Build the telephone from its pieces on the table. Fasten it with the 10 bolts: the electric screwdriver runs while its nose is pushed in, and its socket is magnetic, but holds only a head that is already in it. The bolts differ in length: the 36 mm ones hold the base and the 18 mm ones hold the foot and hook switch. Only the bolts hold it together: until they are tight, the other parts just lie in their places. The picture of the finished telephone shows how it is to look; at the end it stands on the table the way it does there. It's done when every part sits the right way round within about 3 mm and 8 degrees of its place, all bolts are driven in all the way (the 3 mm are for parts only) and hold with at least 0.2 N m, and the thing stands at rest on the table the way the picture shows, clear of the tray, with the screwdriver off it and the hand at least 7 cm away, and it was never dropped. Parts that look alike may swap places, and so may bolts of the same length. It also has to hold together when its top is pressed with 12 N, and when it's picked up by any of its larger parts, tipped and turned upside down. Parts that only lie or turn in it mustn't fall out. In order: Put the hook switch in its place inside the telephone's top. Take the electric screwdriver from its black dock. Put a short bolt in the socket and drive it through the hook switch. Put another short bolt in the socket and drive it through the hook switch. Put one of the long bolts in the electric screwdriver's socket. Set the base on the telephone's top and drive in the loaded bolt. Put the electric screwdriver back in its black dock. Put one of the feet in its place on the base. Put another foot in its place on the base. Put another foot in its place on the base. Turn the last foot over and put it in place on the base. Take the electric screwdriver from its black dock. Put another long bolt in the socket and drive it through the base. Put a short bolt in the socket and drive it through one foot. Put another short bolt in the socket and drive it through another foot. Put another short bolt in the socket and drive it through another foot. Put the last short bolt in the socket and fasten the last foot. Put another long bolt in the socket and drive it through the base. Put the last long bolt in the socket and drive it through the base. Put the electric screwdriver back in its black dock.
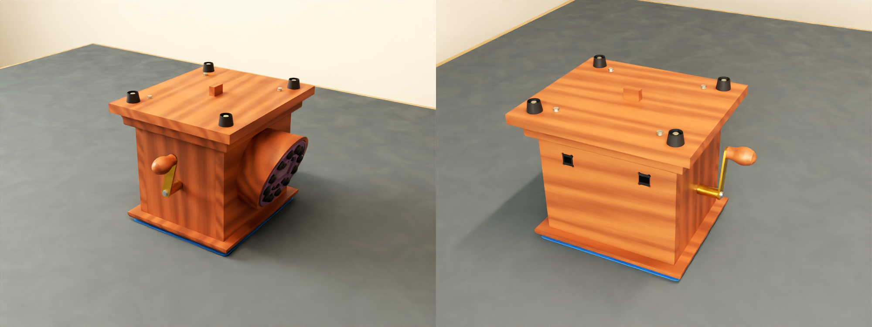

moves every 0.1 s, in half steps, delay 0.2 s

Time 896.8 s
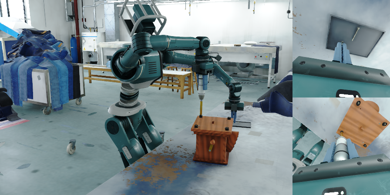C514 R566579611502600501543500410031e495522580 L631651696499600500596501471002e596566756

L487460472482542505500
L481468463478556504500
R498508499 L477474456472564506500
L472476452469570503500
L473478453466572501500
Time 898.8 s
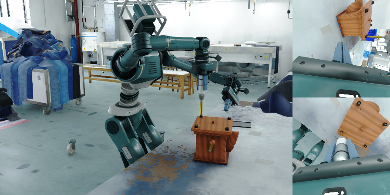C514 R566580611502600502543501410031e495523580 L605618653460553425437425481002e590585758

L478468447440514450500
L477470448441508448500
R498508499 L477470451444504451500
L478474457452502456500
L484480466461500464500
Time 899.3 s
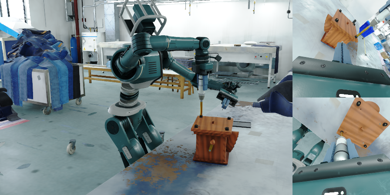C514 R566580611502600502543501410031e495523580 L599610639463525410411462526002e583597753

L489486476472498474500
L493492486482498483500
hold
hold
L500500500500500500500
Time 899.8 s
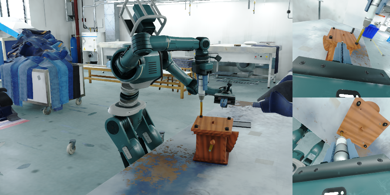C514 R566580611502600502543501410031e495523580 L595606631468505406405499532002e576606747

hold
hold
R498508499
R498510499
hold
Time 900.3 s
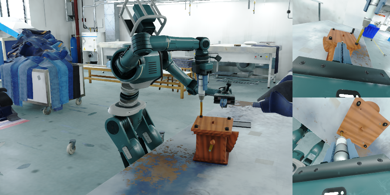C514 R566580611502600502543501410031e495523580 L595605631468505406405500532002e576606747

R498510499
hold
hold
R498510499
hold
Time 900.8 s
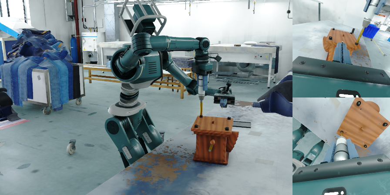C514 R566580611503600502543500410031e495523580 L595605631468505406405500532002e576606747

R499510497
hold
R500510500
hold
R498510499
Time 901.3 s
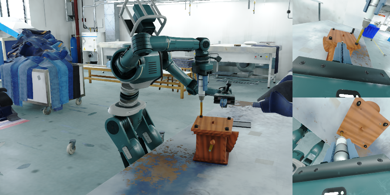C514 R566580611502600502543501410031e495523580 L595605631468505406405500532002e576606747

hold
hold
R498510499
hold
hold
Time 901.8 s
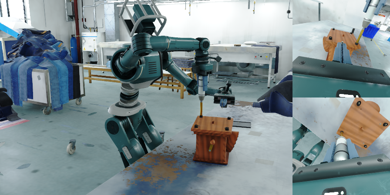C514 R566581611502600502543501410031e495523580 L595605631468505406405500532002e576606747

R498510499
hold
hold
R499510497
hold
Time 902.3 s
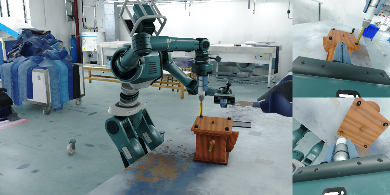C514 R566581611503600502543500410031e495523580 L595605631468505406405500532002e576606747

hold
hold
hold
R498510499
hold
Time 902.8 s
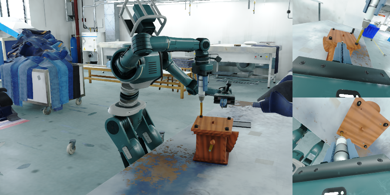C514 R566581611502600502543501410031e495523580 L595605631468505406405500532002e576606747

hold
hold
hold
hold
hold
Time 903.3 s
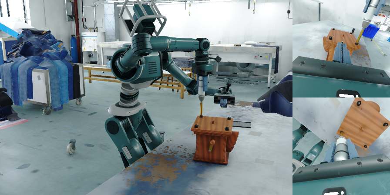C514 R566581611502600502543501410031e495523580 L595605631468505406405500532002e576606747

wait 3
R498506499
R499502497
R499496497
R501486498
R500474500
R505454503e506476513
R512448511
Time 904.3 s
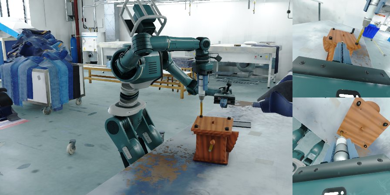C514 R566579611502600502543501410031e495523580 L595606631468505406405500532002e576606747

R530450520
R548452529
R562458541
R570470547 L500500500
R572480548
